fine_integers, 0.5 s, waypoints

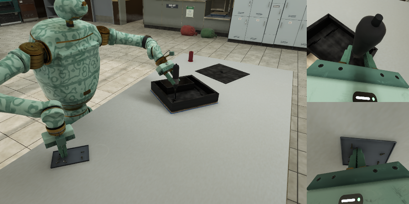R 434 -417 775, 0 0 -100, 43 90 0, 2. L 648 219 905, 74 -13 -66, -19 -98 -1, 35. Base. Camera 1088 -805 1407, -43 75 -50, 87 50 0
43439,-41727,77500,6984,30617,12,157,64769,21944,90503,27929,-2774,12586,3489,0,0,0

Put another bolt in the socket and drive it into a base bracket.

43435,-41730,77350,6976,30602,12,0,64809,21997,90484,27918,-2760,12611,2578,1,1,2
